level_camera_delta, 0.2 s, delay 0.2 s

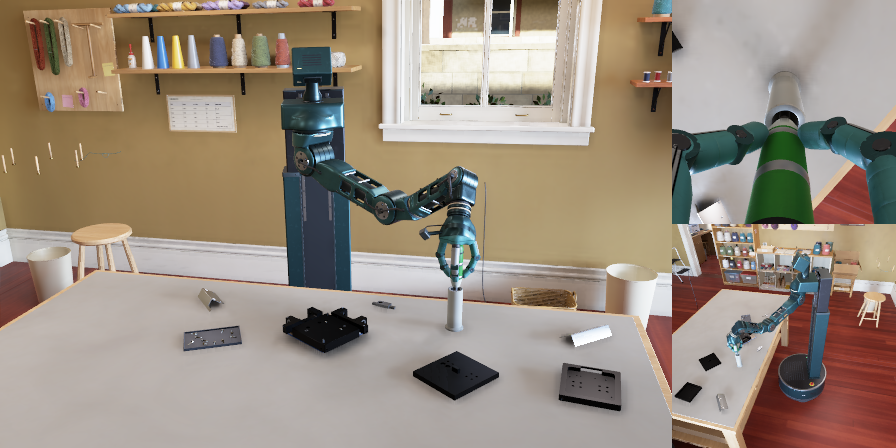R 297 633 1524, 0 100 0, 27 0 96, 25, tips 0 -21 150, 17 10 150, -18 10 150. Base. Camera 1548, -1 30 95, 100 3 0

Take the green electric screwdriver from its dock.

R500425500500500500485t500519490i473486482m527486482 B500500500
